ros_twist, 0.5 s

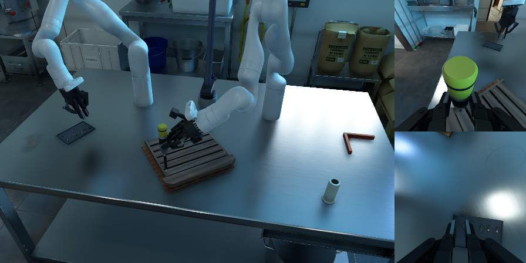R 356 -506 110, 0 30 -95, 93 -36 -11, 15. L 577 -54 192, 11 -80 -59, -99 -13 -1, 31. Camera 1415 219 914, -78 -15 -61, -19 98 0

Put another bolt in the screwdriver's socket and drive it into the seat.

right_twist: {linear: {x: -0.087, y: -0.109, z: -0.078}, angular: {x: -0.53, y: 0.03, z: -0.19}}
right_gripper: {position: 0.015}
left_twist: {linear: {x: 0.000, y: 0.000, z: 0.000}, angular: {x: 0.00, y: 0.00, z: 0.00}}
left_gripper: {position: 0.000}
